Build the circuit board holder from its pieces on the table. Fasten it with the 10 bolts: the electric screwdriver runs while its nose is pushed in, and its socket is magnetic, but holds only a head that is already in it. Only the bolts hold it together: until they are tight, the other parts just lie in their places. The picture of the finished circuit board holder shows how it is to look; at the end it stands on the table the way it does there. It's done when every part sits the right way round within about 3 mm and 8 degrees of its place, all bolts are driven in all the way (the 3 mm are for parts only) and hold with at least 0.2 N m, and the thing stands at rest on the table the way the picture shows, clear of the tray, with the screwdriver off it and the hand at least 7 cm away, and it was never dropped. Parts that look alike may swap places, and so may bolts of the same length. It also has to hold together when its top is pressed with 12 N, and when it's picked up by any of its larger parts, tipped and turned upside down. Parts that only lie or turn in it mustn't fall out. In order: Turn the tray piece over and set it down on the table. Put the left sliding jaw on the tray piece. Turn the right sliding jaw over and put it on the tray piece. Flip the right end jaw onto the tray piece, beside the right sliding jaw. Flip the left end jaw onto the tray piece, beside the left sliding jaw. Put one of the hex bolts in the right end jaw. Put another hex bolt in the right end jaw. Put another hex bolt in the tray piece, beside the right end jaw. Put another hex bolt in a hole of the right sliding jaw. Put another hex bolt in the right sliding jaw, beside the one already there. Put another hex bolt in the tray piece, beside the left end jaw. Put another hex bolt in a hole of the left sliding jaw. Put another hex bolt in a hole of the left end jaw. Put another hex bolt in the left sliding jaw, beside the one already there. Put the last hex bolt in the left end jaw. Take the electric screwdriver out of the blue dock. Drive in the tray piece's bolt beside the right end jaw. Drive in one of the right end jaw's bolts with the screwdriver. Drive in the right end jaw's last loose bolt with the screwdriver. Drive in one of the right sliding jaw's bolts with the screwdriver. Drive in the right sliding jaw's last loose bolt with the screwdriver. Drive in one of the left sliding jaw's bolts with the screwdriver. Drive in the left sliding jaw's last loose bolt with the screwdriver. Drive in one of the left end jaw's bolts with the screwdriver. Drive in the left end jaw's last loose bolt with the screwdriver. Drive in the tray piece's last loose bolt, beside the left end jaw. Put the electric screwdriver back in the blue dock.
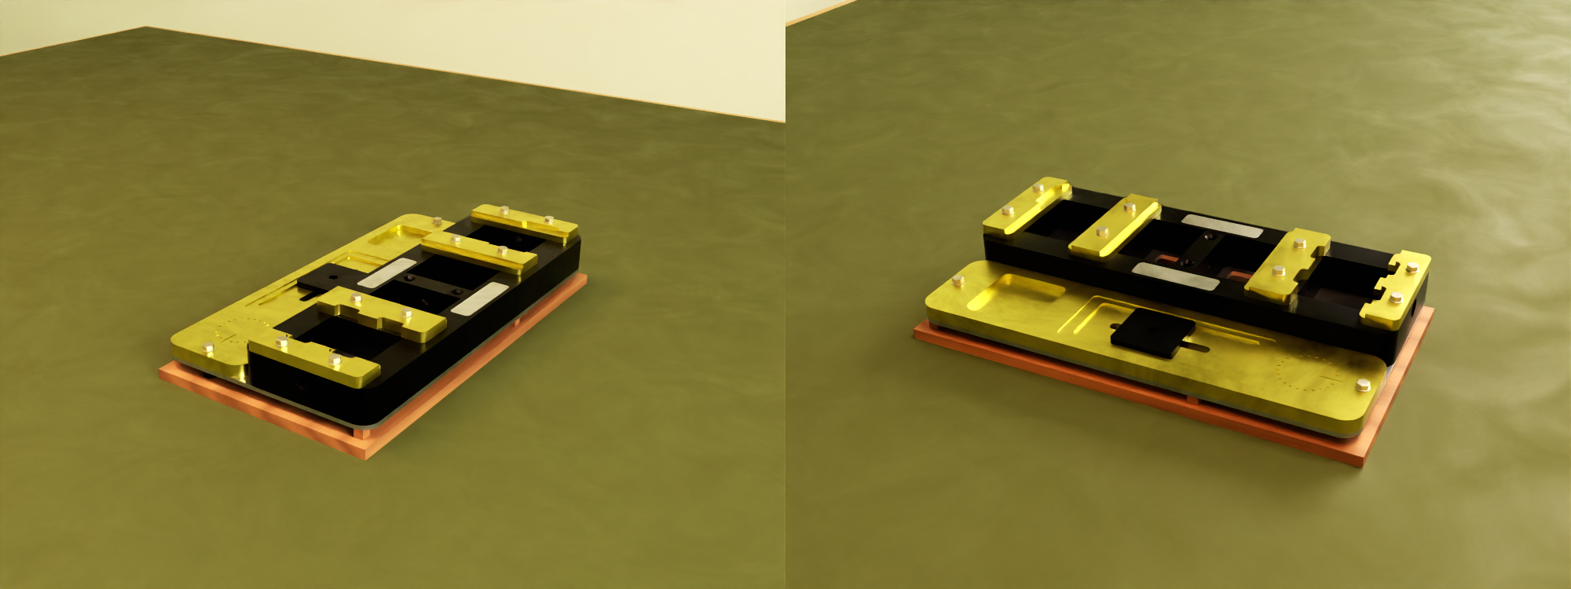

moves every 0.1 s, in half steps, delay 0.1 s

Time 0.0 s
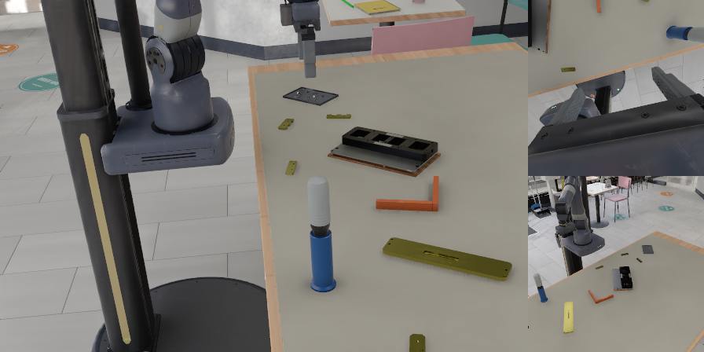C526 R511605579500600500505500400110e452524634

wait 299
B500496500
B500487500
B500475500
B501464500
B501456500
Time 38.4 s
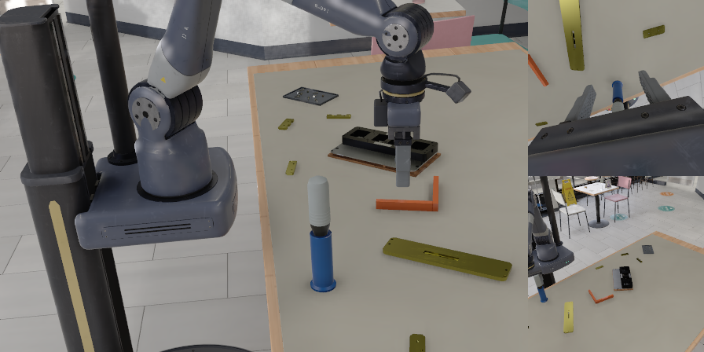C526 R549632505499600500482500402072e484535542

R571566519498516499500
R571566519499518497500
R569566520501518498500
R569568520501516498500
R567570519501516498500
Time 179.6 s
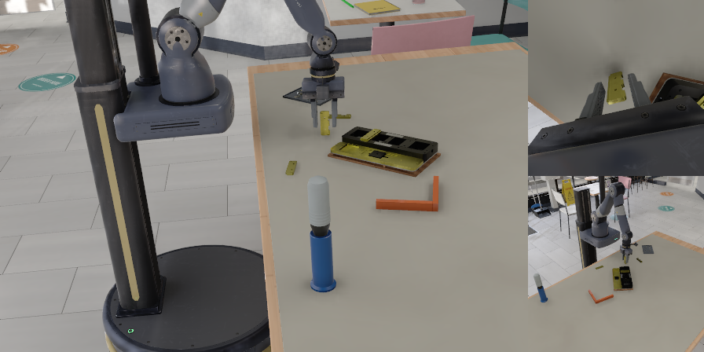C526 R525683692498599488599501488040e496546698

R498500499456502507500
R498500499452500507500
R500500500445500506500
R499500502443502506500
R499500502440502507500
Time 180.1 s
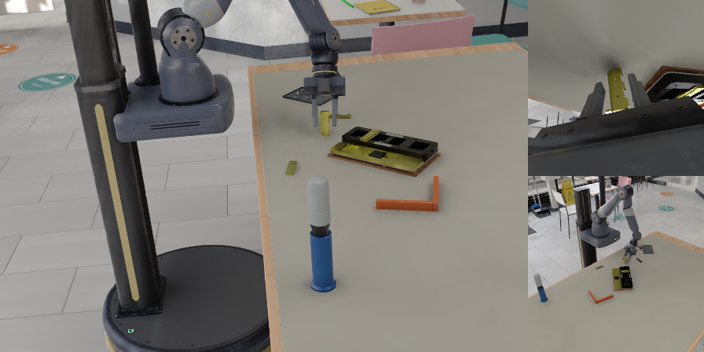C526 R525684692492582444599501487040e502555717

R499500502444500507500
R499500502452500507500
R498500499461500505500
R498500499473500504500
R498500499483500502500
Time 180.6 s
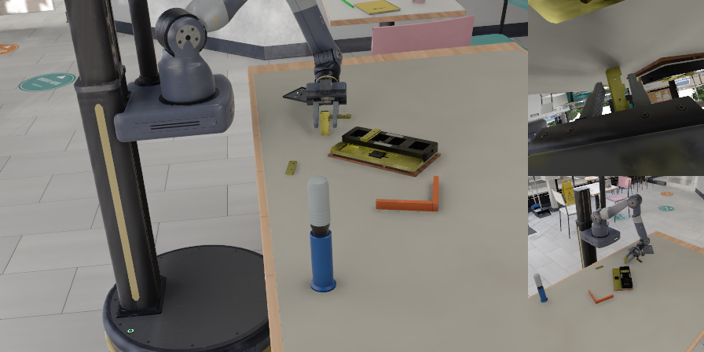C526 R525684693489552416599500487040e508572731

hold
hold
hold
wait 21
R498498499500500500460
hold
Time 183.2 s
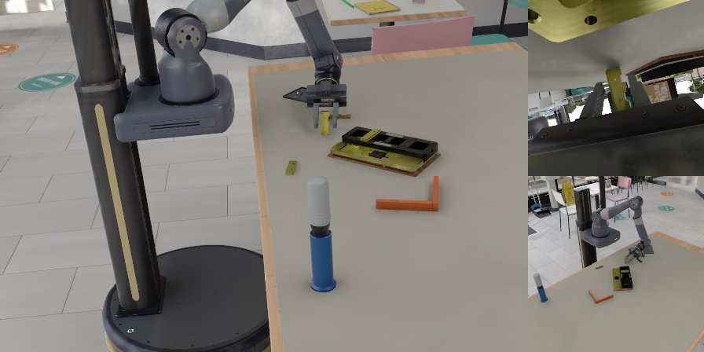C526 R525684693488549414599500487040e509574732

hold
hold
hold
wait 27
R499494497
R499486497
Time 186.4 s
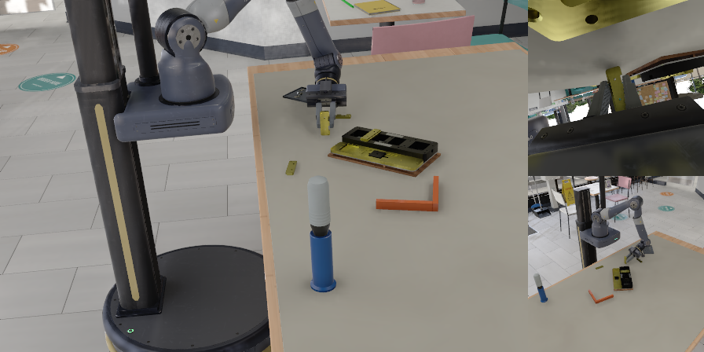C526 R525684693488549414599500487024e508573732

R502472496503500499500
R506458492508502497500
R519448481520506492500
R535446466531510487500
R550450456543512482500
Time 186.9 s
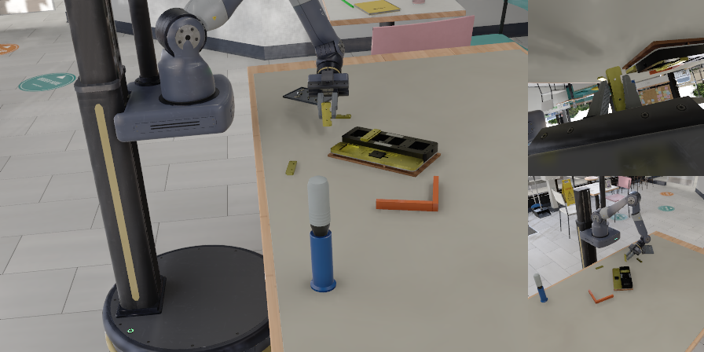C526 R528674690488559420599498484024e503559722

R557458451549514478500
R558470449551514479500
R561476448553514480500
R561482446552514477500
R561488448552514477500
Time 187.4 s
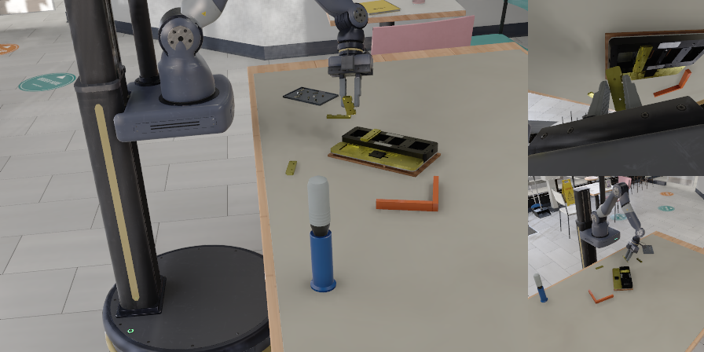C526 R544665676493591458594492467024e495545696

R561492448552516477500
R561496448552516477500
R560504450552514477500
R562508449553514476500
R560516450552514477500
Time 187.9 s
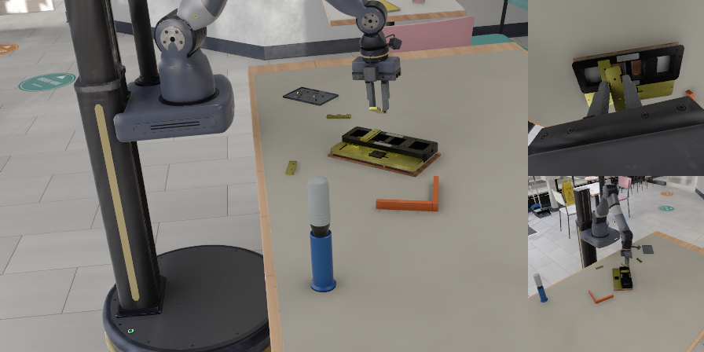C526 R562664662511599507586494450024e496550674

R556526452551512479500
R547536461540510483500
R530540477527508487500
R514536491515504492500
R504530497
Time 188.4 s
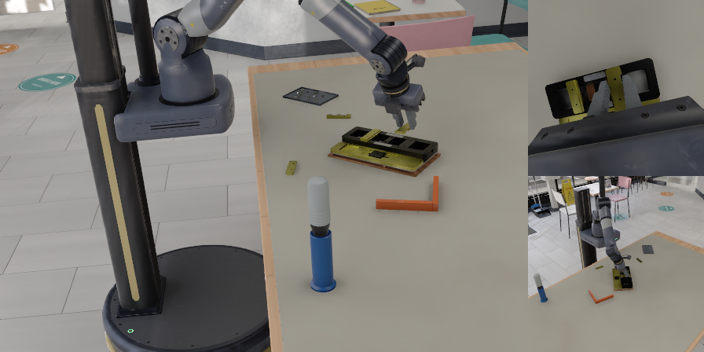C526 R574673652528588539581501441024e503566658

R499522502502500501500
R496516503
R497508501
hold
hold
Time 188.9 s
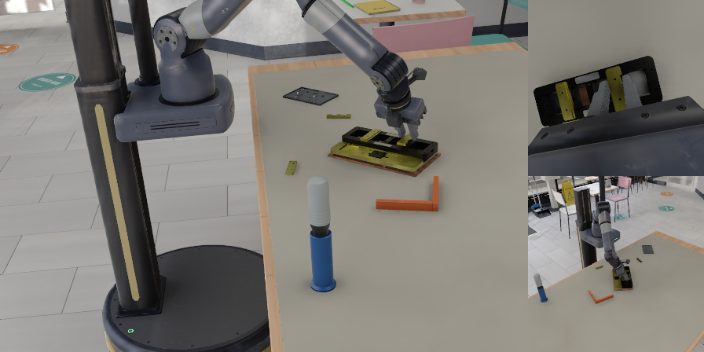C526 R574678651528587541580502441024e504569657

hold
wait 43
R499502502
R498504504
R498506504
R499504502
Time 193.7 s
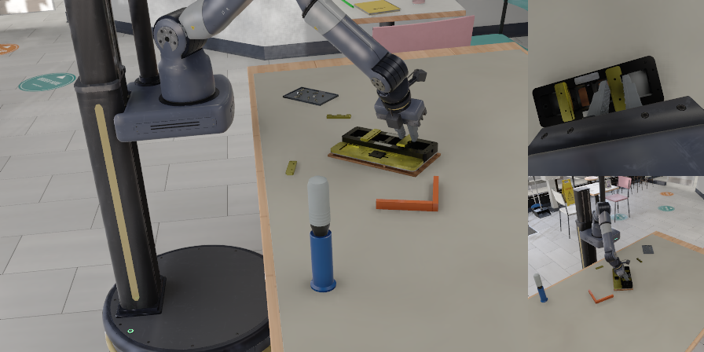C526 R574679652528587541580502441024e504569657

hold
R498500499
hold
R497502501
hold
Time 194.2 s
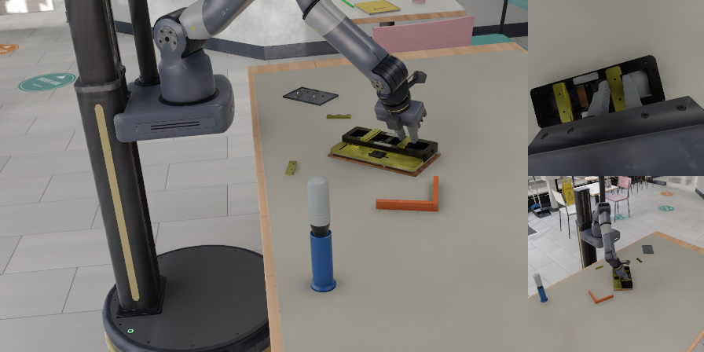C526 R574680652528587541580502441024e505570657

R499500502
R499500502
R497502501
R497502501
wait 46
R497502501500500500515
R497502501500500500509
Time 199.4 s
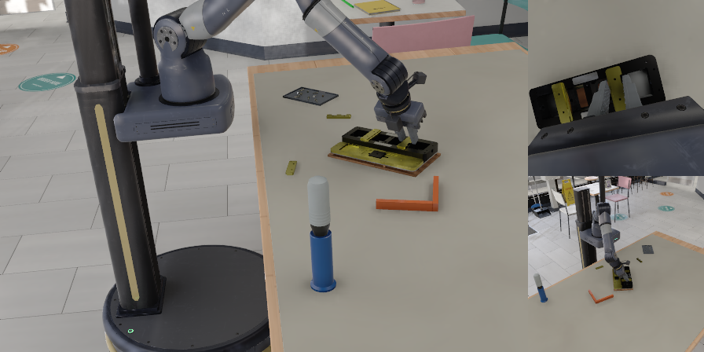C526 R574680652528587541580502440026e505570657

hold
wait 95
R499494502
R499488502
R497480505499502502507
R491472513496504507500
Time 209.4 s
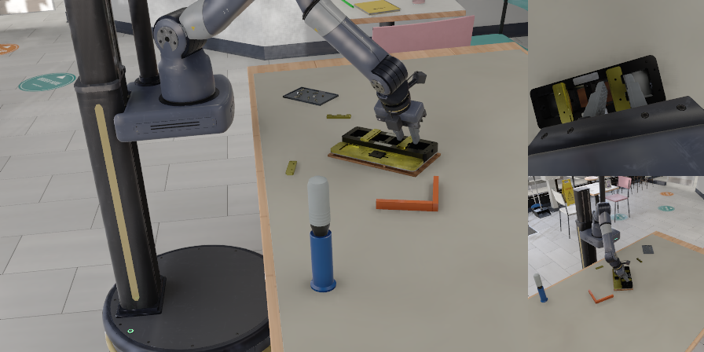C526 R574679652528587541580502440033e504568658

R483470529494510517500
R472478551490518529500
R462488566485522537500
R459494571483524541500
R458498573482526543500
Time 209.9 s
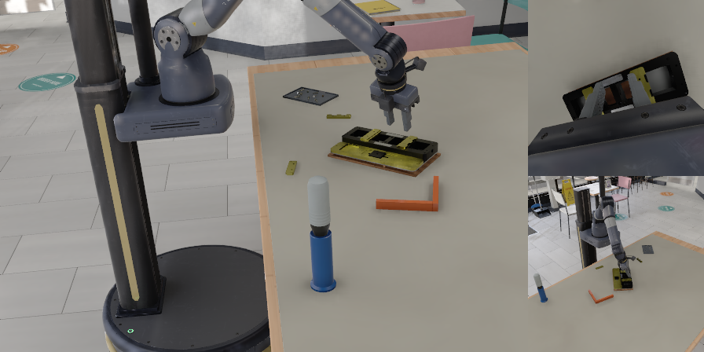C526 R567673664511595529569514428040e503559671

R457500575483528545500
R455502578482528547500
R454502580482528547500
R452502584482530549500
R453502582482530549500
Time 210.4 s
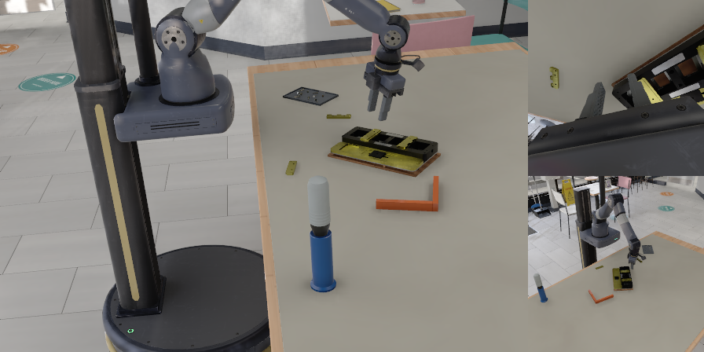C526 R555674686474596514538523411040e509561687

R454504580482528547500
R454506580482528547500
R454506580482530549500
R453506579482530549500
R454508575483528545500
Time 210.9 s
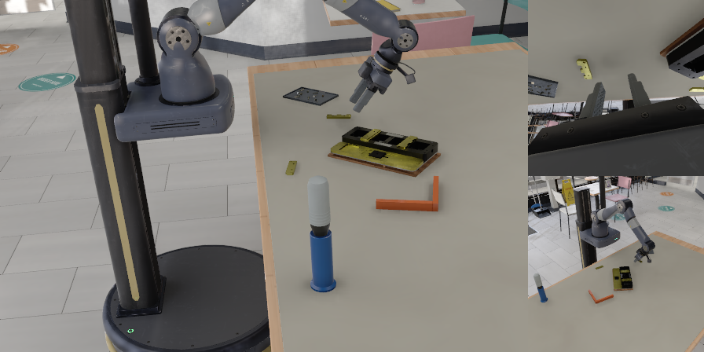C526 R543675708437577509503514401040e517575701

R461512568486524540500
R470516554488520532500
R480518535492514520500
R487518516497506510500
R494516504501502503500
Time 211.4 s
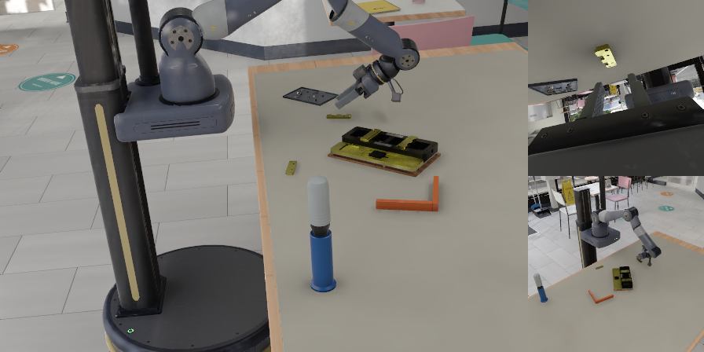C526 R535680722419558514482500402040e521588707

R498512499
R500506500
hold
R498498499
hold
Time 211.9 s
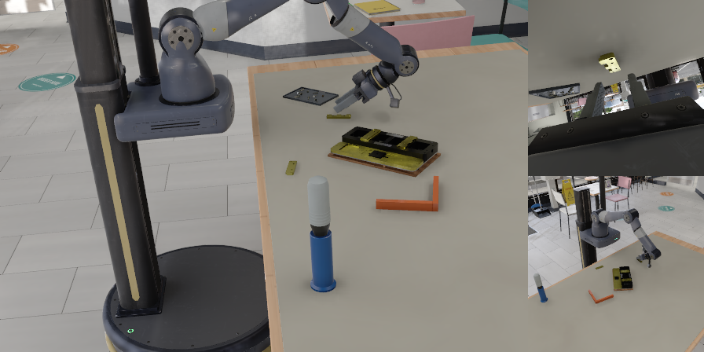C526 R535682723419557515482500402040e522589707

hold
hold
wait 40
R498506499
R498516499
R498520499
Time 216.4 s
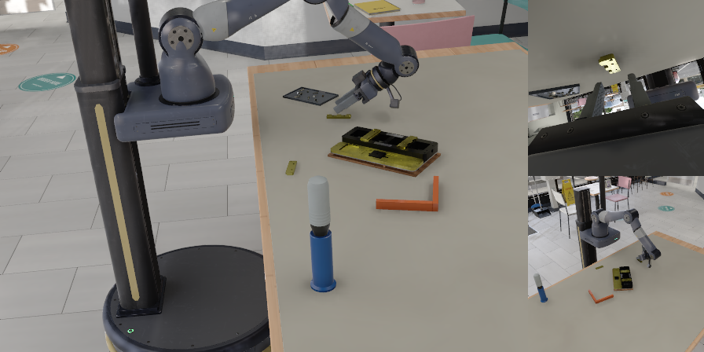C526 R535684723419557515482500402040e522591707

R498516499
R498510499
R498508499
R498506499
R498504499
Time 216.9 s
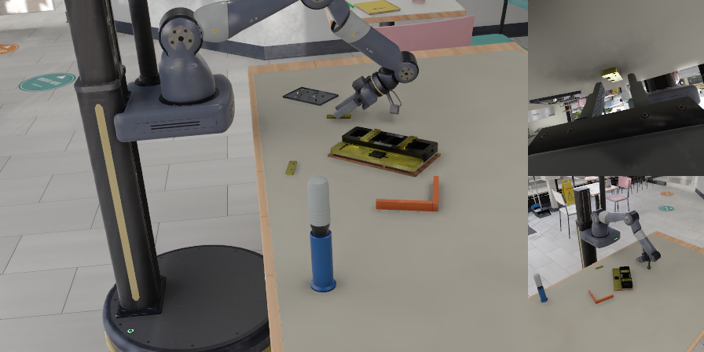C526 R534687723419557515482500402040e523593707

R498502499
hold
R498500499
hold
R498498499500500500460
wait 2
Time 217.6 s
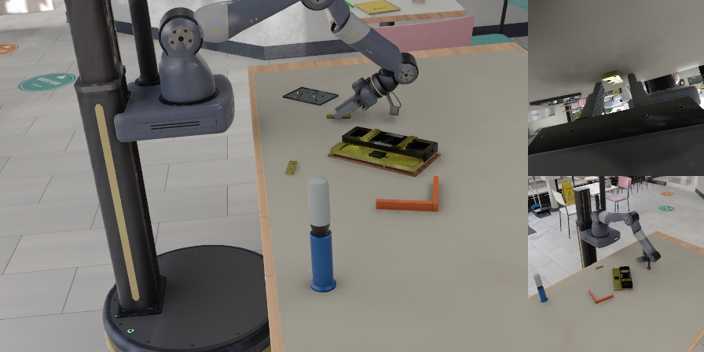C526 R534688723419557515482500402035e523593707

hold
hold
hold
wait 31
R499494497
R498488499
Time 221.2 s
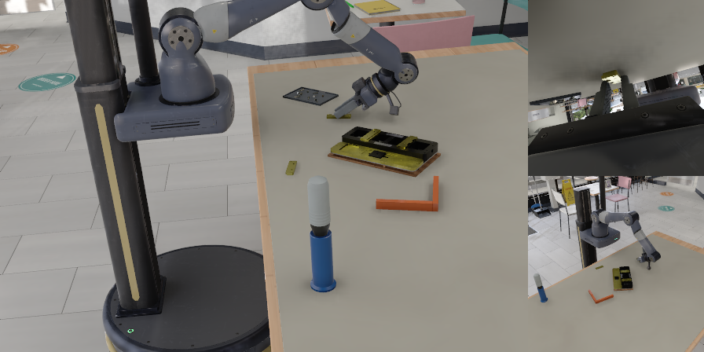C526 R534687723419557515482500402019e523593707

R498480499493506487500
R500474500482514473500
R500474500475518462500
R500480500471520456500
R500484500468520452500
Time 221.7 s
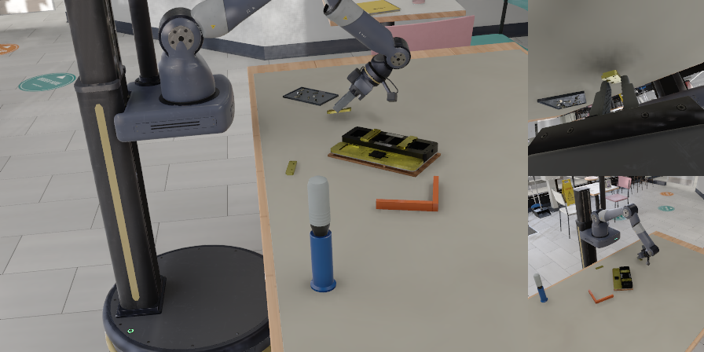C526 R535682723435575513471491405019e515572708

R500486500467520454500
R499488502468522452500
R500488500470522453500
R500488500470522453500
R500490500469520455500
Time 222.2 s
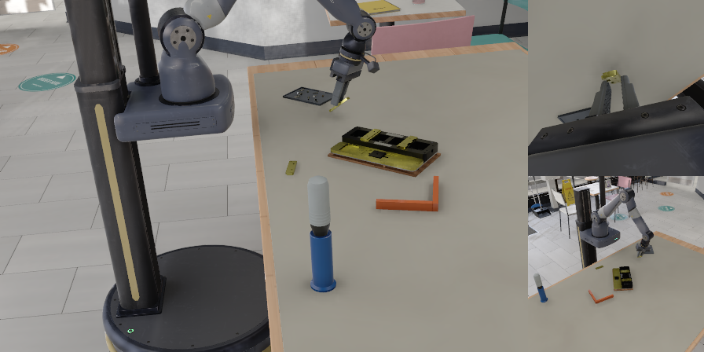C526 R535679723476597496446483417019e500552714

R500494500472518459500
R500496500476516463500
R498496499479516467500
R498496499480516469500
R500498500482514470500
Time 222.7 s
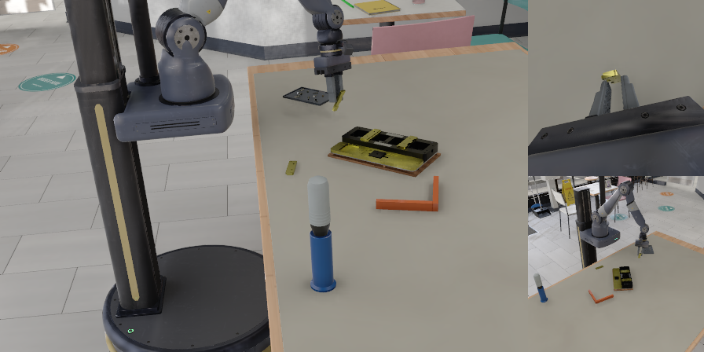C526 R535678723509596474429489431019e492547723

R498498499481514472500
R499502497479514471500
R499506497480514469500
R500508500485510477500
R500512500491506486500
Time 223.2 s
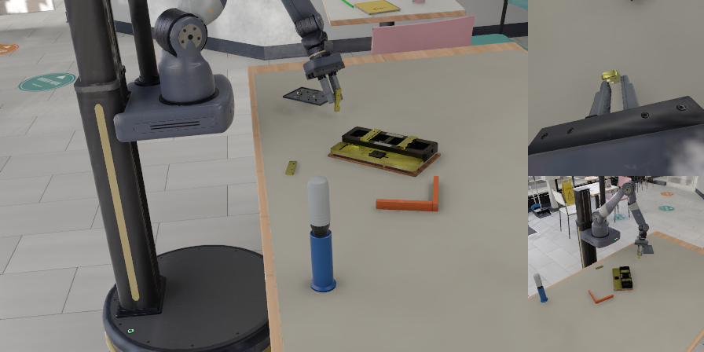C526 R535679724530585456419498442019e491551733

R499512497
R496510498
R498504499
hold
hold
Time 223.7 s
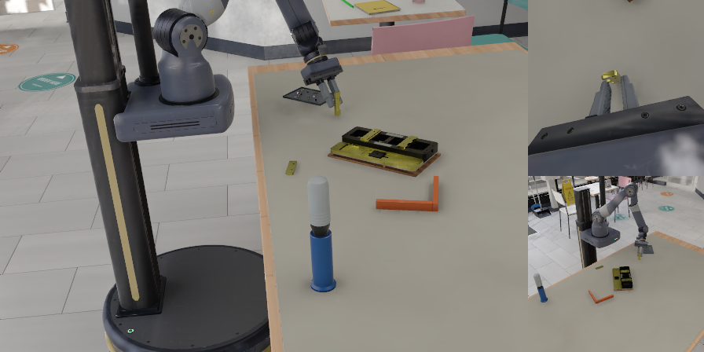C526 R535681724532582453418500443019e492554735

hold
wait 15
R499502497
R500504496
R502504496
R499504497
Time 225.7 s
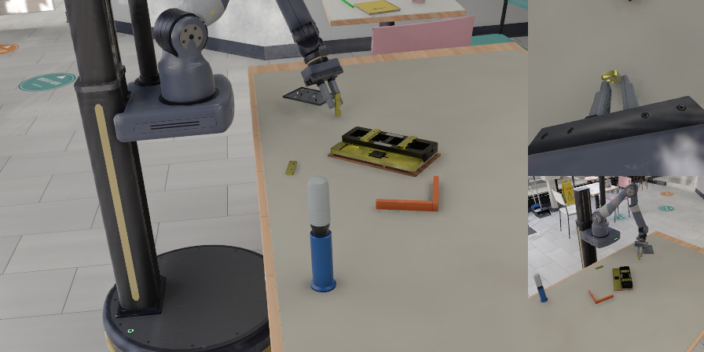C526 R535682723532582453418500443019e492554735

R498502499
R498502499
hold
hold
R498500499
R498502499
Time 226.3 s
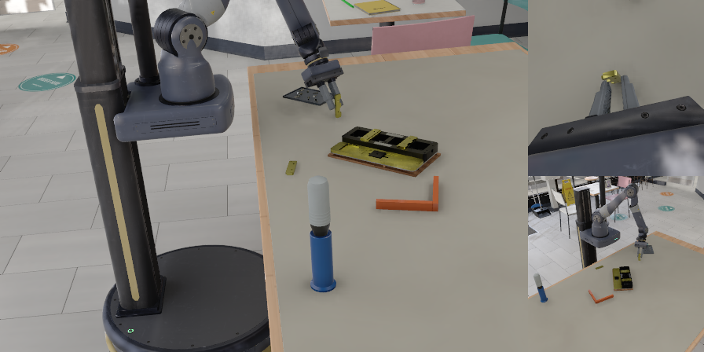C526 R535683723532582453418500443019e493555735

hold
hold
hold
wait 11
R501500498500500500521
hold
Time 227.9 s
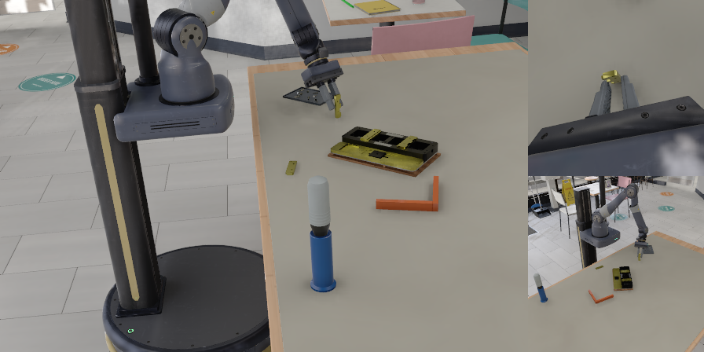C526 R535683724532582453418500443024e493555736

R499500497
hold
hold
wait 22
R498498499507500504500
R499498497515500510500
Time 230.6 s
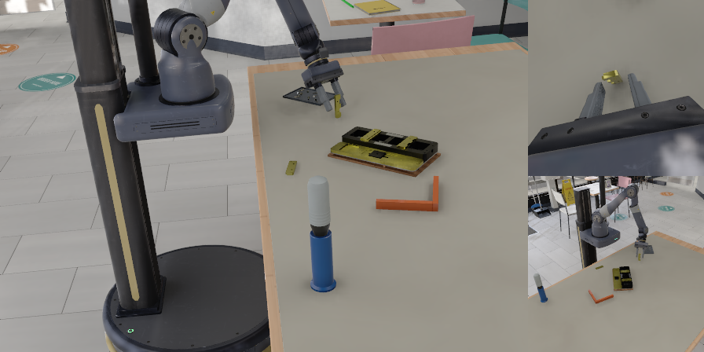C526 R535683724532582453418500443040e493555735

R500500496526502516500
R500502496532502521500
R499500497534500522500
R499498497532500521500
R501498498530500520500
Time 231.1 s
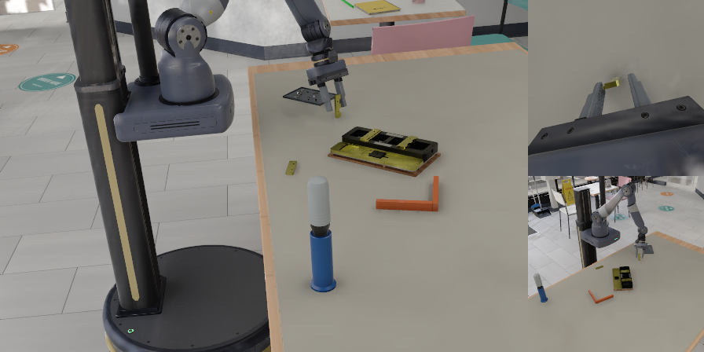C526 R535684723516596476417500444040e495550722

R501500498530500520500
R499500497530500520500
R499498497534500522500
R501498498541500526500
R501500498546500528500
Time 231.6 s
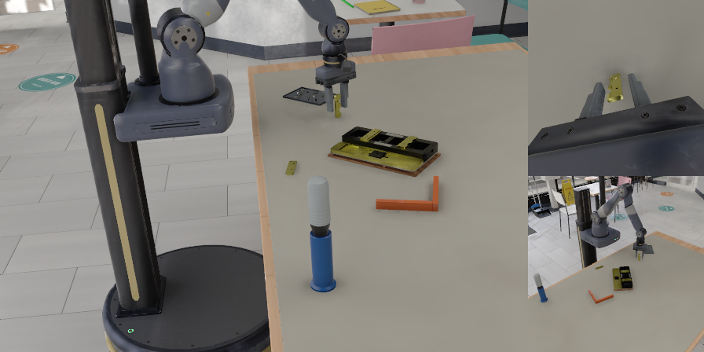C526 R536684722496600505417500444040e500551709

R501500498551500533500
R501498498552500534500
R501498498555500533500
R501498498552500534500
R501500498549500532500
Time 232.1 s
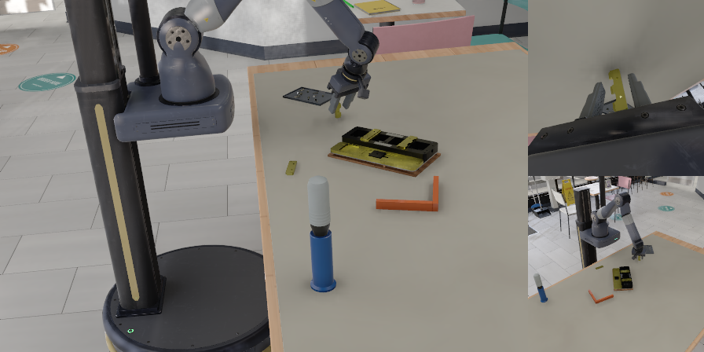C526 R536684722467580550417500445040e513566692

R499500497543500529500
R497500496536500523500
R498500499526500516500
R497500501513500509500
R498500499504500505500
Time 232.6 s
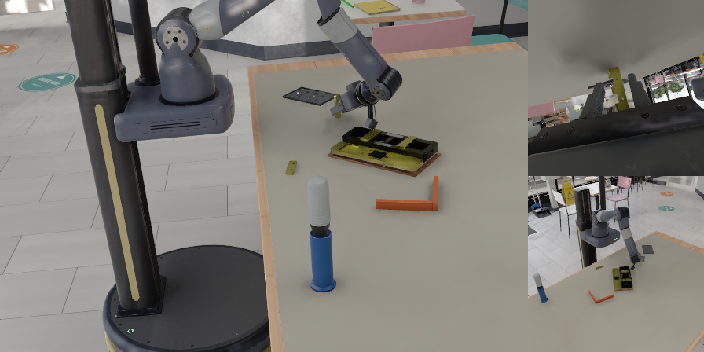C526 R537684722452551572417500445040e520583685

hold
hold
hold
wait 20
R498498499500500500460
hold
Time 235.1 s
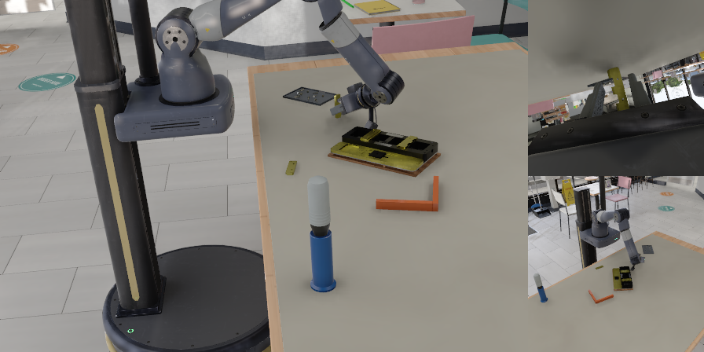C526 R537684722452550572417499445036e520583685

hold
hold
hold
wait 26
R497494501
R497486501
